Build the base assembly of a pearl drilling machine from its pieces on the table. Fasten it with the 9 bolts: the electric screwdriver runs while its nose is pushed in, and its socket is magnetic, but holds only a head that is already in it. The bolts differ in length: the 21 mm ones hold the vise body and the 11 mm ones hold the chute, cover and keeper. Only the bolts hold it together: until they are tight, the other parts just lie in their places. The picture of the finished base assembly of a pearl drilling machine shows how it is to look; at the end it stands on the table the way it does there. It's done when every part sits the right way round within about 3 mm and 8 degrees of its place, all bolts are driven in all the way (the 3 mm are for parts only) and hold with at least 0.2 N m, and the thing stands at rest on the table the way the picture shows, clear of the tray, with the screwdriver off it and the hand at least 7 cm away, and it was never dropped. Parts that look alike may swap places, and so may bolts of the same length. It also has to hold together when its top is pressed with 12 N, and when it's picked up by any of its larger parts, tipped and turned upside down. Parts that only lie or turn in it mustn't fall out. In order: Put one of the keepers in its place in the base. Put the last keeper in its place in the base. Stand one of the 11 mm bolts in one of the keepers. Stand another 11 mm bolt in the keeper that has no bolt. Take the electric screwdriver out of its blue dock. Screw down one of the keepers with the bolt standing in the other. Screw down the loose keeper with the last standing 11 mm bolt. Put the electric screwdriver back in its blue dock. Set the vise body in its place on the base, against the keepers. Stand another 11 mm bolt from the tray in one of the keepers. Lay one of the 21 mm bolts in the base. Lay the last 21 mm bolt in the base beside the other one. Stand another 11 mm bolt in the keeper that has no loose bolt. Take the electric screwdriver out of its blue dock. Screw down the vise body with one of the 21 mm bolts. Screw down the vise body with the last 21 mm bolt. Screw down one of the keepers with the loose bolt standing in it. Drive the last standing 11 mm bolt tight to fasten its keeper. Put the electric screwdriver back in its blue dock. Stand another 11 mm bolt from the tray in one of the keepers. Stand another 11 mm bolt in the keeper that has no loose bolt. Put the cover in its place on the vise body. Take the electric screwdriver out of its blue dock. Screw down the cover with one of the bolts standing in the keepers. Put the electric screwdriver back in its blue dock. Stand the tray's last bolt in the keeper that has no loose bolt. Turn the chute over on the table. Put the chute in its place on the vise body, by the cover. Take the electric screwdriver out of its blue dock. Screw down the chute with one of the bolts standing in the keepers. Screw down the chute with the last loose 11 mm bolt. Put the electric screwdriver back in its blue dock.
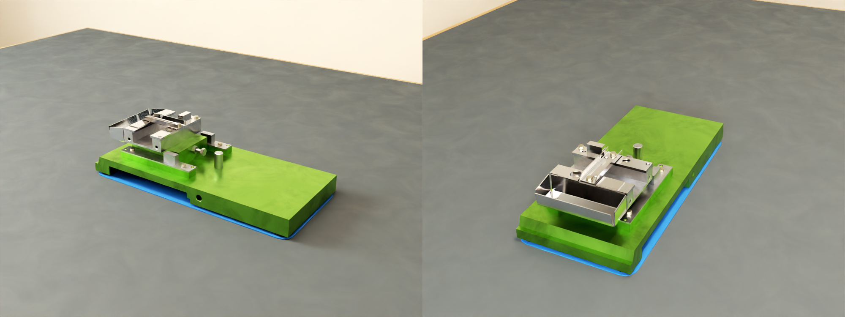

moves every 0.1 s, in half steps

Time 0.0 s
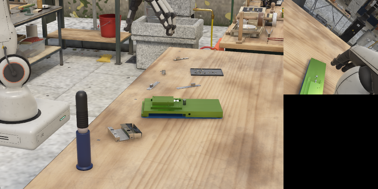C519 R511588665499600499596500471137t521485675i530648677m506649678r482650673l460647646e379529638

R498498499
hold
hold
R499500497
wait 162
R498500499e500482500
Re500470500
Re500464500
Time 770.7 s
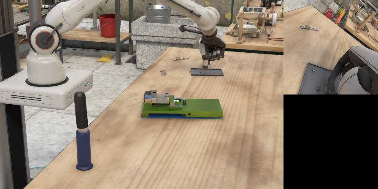C519 R579657770500600499534501594000t524558654i527574656m510564589r485561580l469559572e480552715

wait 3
R498496499
R497480486500502500500
R496456468500504500500
R496446448501514498500
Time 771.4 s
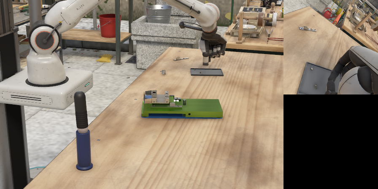C519 R579651765501600499536500593000t524558654i527574656m510564589r485561580l469559572e478549713

R491454433500528500500
R489466428500536500500
R486476431500538500500
R485482437499538502500
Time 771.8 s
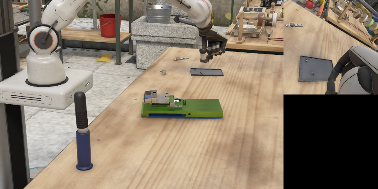C519 R577645751501600500560499580000t524558654i527574656m510564589r485561580l469559572e469538707

R486482440499536502500
R488486441498536499500
R489488443498538499500
R489490443497538501500
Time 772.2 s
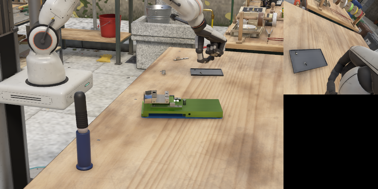C519 R575642739500600501578499563000t524558654i527574656m510564589r485561580l469559572e460531703

R488490445497536501500
R486490446498536499500
R482488449498538499500
R480490450497538501500
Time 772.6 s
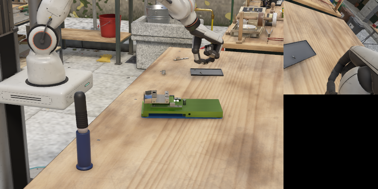C519 R571640727500600501594499534000t524558654i527574656m510564589r485561580l469559572e453526702

R480494450497536501500
R479494452496536500500
R478492454496536500500
R481490457498534499500
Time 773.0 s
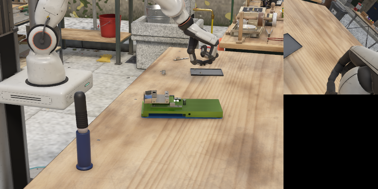C519 R567639716500600501600500508000t524558654i527574656m510564589r485561580l469559572e446522701

R481492457497534501500
R481492457497534501500
R482494455496536500500
R481494453496538500500
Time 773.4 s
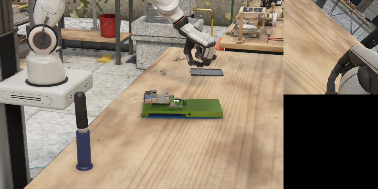C519 R563638707500600501598500481000t524558654i527574656m510564589r485561580l469559572e441520700

R479494452497538501500
R476496453497538501500
R476496453497538501500
R474498454497538501500
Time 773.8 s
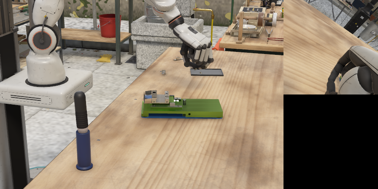C519 R558637697500600501589500454000t524558654i527574656m510564589r485561580l469559572e438519700

R471500455497538501500
R472500458497538501500
R470496457497538503500
R470494457497538503500
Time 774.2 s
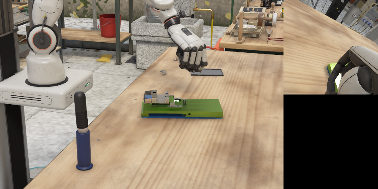C519 R552637687500600501572501430000t524558654i527574656m510564589r485561580l469559572e436518700

R470496459497538501500
R470500459497538501500
R470500459497538501500
R467500460497538503500
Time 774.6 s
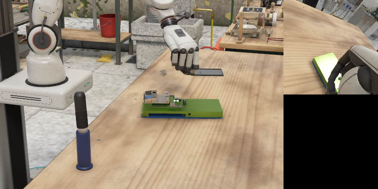C519 R546637679501600500549500413000t524558654i527574656m510564589r485561580l469559572e435518700

R464500461498538504500
R462500460499538502500
R461500458499538502500
R459500459499538502500
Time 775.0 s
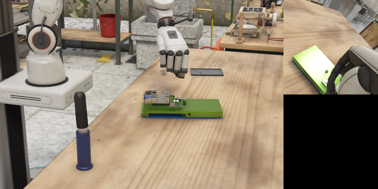C519 R537637670500600501523501403000t524558654i527574656m510564589r485561580l469559572e436518699

R459502459499538502500
R454506459498538504500
R448510459498536504500
R447514460497528501500
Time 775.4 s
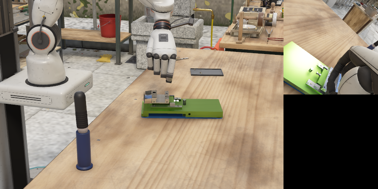C519 R527639661500600501496501400000t524558654i527574656m510564589r485561580l469559572e436518697

R457516469497516501500
R471514481499506502500
hold
R496500498
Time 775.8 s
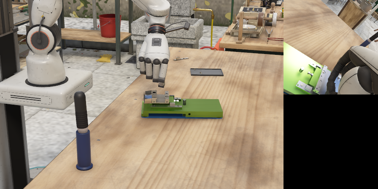C519 R522641658500600500491500400000t524558654i527574656m510564589r485561580l469559572e434518697

hold
hold
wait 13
R500500500
R514502504
